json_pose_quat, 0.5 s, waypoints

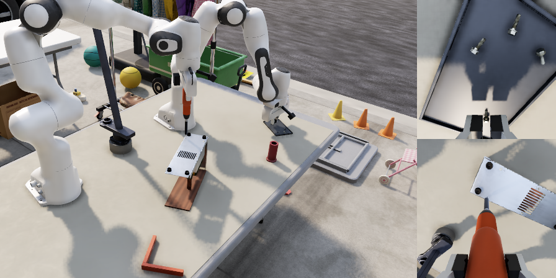R 329 54 363, 1 1 -100, 75 -67 0, 35. L 427 666 30, 0 0 -100, -10 -100 0, 7. Camera 1164 -1007 1012, -48 70 -53, 80 59 6
{"right": {"position": [0.329, 0.054, 0.363], "rotation": [0.002, -0.913, -0.409, -0.007], "gripper": 0.035}, "left": {"position": [0.427, 0.666, 0.030], "rotation": [0.001, -0.999, 0.048, -0.001], "gripper": 0.007}}

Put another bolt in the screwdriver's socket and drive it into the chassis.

{"right": {"position": [0.330, 0.053, 0.357], "rotation": [0.001, -0.913, -0.408, -0.007], "gripper": 0.000}, "left": {"position": [0.427, 0.665, 0.020], "rotation": [0.001, -0.999, 0.049, -0.002], "gripper": 0.008}}
